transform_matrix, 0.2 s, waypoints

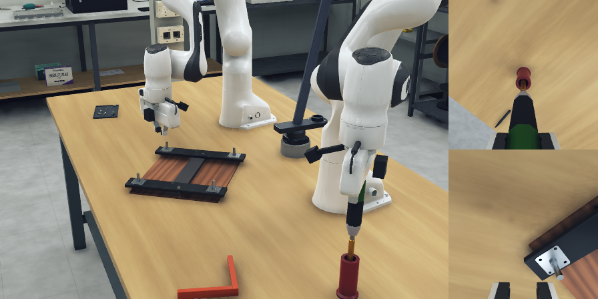R 416 -185 82, 1 1 -100, -26 97 0, 26. L 270 734 248, 2 -1 -100, -70 -72 -1, 30. Camera 908 1616 789, -34 -86 -39, -93 38 -1
right matrix: -0.967 -0.256 0.012 0.416 -0.256 0.967 0.007 -0.185 -0.013 0.004 -1.000 0.082; gripper: 0.026
left matrix: 0.718 -0.696 0.024 0.270 -0.696 -0.718 -0.008 0.734 0.023 -0.011 -1.000 0.248; gripper: 0.030

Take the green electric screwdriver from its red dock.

right matrix: -0.996 -0.093 0.008 0.425 -0.093 0.996 0.004 -0.236 -0.008 0.004 -1.000 0.088
left matrix: 0.717 -0.696 0.025 0.271 -0.696 -0.718 -0.010 0.734 0.025 -0.010 -1.000 0.284; gripper: 0.000
